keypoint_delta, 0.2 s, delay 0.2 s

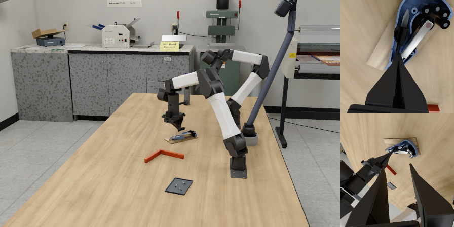R 159 479 1961, -46 78 -43, 75 60 28, 37. L 46 632 1774, 2 100 2, 79 -1 -62, 0. Camera 693, 0 30 95, 100 0 0

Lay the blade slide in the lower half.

R502499501503504504496498502 L499509502497500500497500499
